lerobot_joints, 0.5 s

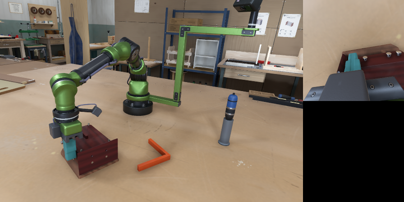R joints -22 57 -30 58 3 84 -7, 560 77 68, 1 0 -100, -38 -92 0, 0. Camera 928 512 450, -85 -39 -35, -44 90 5
{"j1.pos": -22.1, "j2.pos": 57.2, "j3.pos": -30.4, "j4.pos": 57.9, "j5.pos": 2.7, "j6.pos": 84.2, "j7.pos": -6.5, "grip.pos": 0}

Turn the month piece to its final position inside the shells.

{"j1.pos": -22.0, "j2.pos": 56.6, "j3.pos": -30.4, "j4.pos": 59.4, "j5.pos": 3.0, "j6.pos": 83.1, "j7.pos": -6.8, "grip.pos": 0}
